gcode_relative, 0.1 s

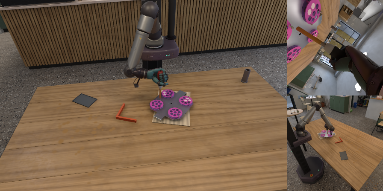R 519 19 201, 76 63 -16, -64 76 -6, 0, tips 36 61 104, 20 35 72, 5 33 71, -9 30 66, -22 30 62. Base. Camera 1455 -187 877, -78 5 -62, 10 99 -4

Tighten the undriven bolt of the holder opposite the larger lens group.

M100 (index) 0.9 -0.1 0.9
